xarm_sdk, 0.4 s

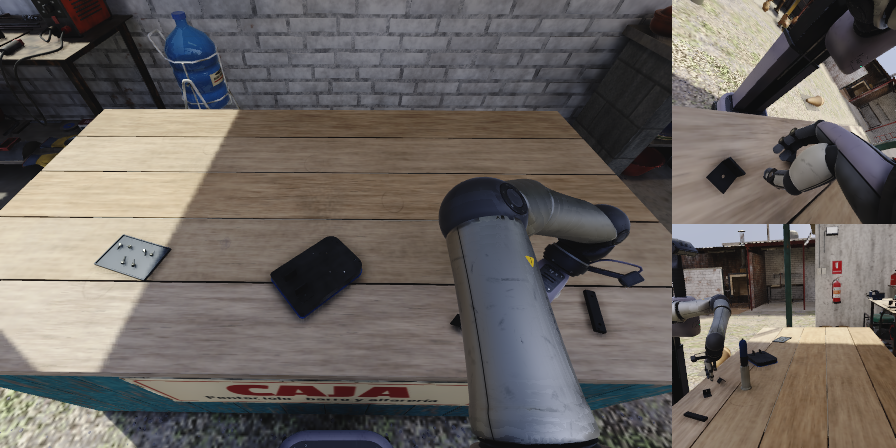R 358 -360 66, 0 0 -100, -60 80 0, 20, tips 13 23 104, 20 55 105, 5 56 105, -9 34 55. Base. Head 0 50. Camera 128 -4 604, 64 0 -77, 0 -100 0
arm.set_servo_cartesian([357.6, -359.7, 66.0, 180.0, -0.3, -142.8])
arm.set_gripper_position(210)
arm.move_thumb(12.6, 22.9, 104.2)
arm.move_index(19.9, 55.2, 105.2)
arm.move_middle(5.3, 55.7, 105.2)
arm.move_ring(-8.6, 33.7, 55.3)
base.move(0.0, 0.0, 0.0)
head.move(0.0, 49.9)

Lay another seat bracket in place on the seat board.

arm.set_servo_cartesian([357.7, -358.6, 66.5, 180.0, -0.3, -142.8])
arm.set_gripper_position(215)
arm.move_thumb(12.5, 22.2, 104.3)
arm.move_index(19.9, 54.8, 105.2)
arm.move_middle(5.3, 55.2, 105.1)
arm.move_ring(-8.6, 33.7, 55.4)
base.move(0.0, -11.4, 0.0)
